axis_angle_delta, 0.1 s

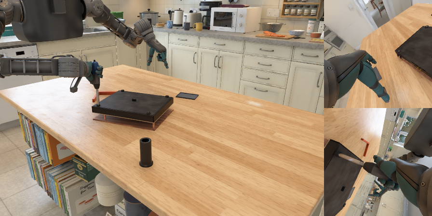R 485 -16 204, 31 89 -34, -95 32 -3, 0, tips 65 96 78, 21 32 75, 5 29 62, -11 30 63. L 471 329 189, 0 0 -100, -98 -18 0, 72, tips 15 13 123, 15 -106 124, 6 -44 75, -10 -40 66. Base. Camera 1432 -708 521, -62 69 -38, 75 67 -1

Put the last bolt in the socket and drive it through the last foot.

right position: -0.3 0.1 0.0; thumb: -0.1 -0.1 0.2; index: 0.0 0.1 -0.5; middle: 0.0 0.4 -0.4; ring: 0.0 0.3 -0.3
left position: 0.0 0.0 0.0; gripper: 7.2; thumb: 0.0 0.0 0.1; index: 0.0 0.0 0.0; middle: 0.0 0.0 0.0; ring: 0.0 0.0 0.0
base: 0.0 0.0 0.0
